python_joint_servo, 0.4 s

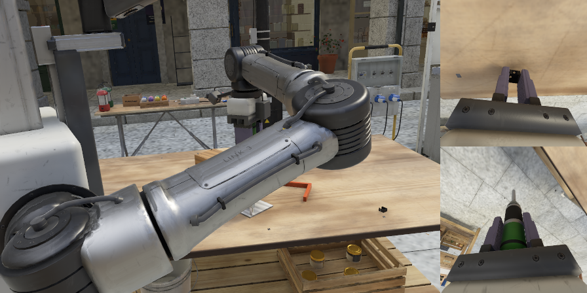R joints 105 9 -83 90 105 -100 -35, 468 53 383, 0 -1 -100, 88 47 0, 33. L joints 73 132 -127 134 54 -46 69, 53 524 41, 5 6 -100, 81 -59 0, 18. Torso joints 297. Base. Camera 30 -618 629, 45 84 -30, 87 -49 -6
right.servo_j([1.833, 0.153, -1.444, 1.571, 1.835, -1.740, -0.602])
right.gripper.move(0.033)
left.servo_j([1.273, 2.303, -2.214, 2.342, 0.934, -0.800, 1.197])
left.gripper.move(0.018)
torso.move(0.297)
base.move(0.000, 0.000, 0.000)

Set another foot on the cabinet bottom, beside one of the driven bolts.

right.servo_j([1.834, 0.153, -1.443, 1.570, 1.837, -1.741, -0.604])
right.gripper.move(0.001)
left.servo_j([1.210, 2.191, -1.957, 2.302, 1.156, -0.891, 1.083])
left.gripper.move(0.000)
